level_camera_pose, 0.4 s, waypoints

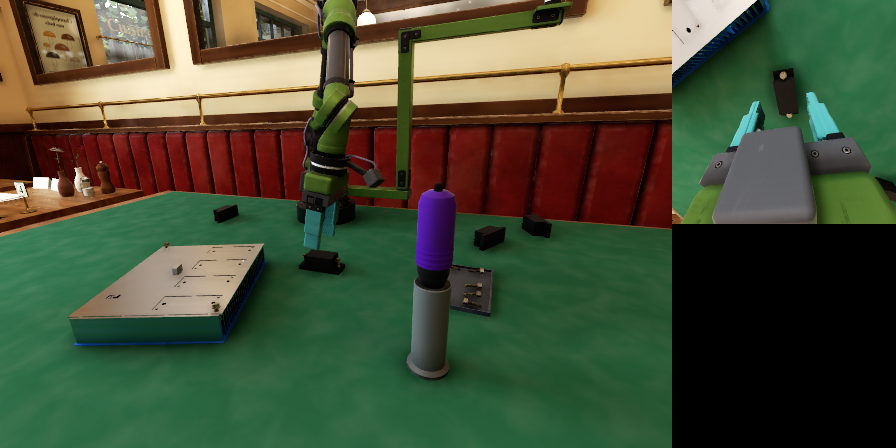R -37 212 583, -17 98 6, 36 0 93, 62. Camera 283, -1 31 95, 100 4 0
R491553396483598506536500593062

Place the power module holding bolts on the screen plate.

R491560396484598506537500593047
